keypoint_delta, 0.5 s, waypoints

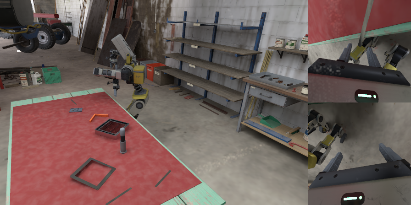R -492 655 2522, 0 100 0, -67 0 75, 110. L -415 866 2136, 4 84 -55, -6 55 83, 46. Base. Camera 894, 1 40 91, 100 -3 0

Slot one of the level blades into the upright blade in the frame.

R500500500 L500510494501486480498513520 B500500500
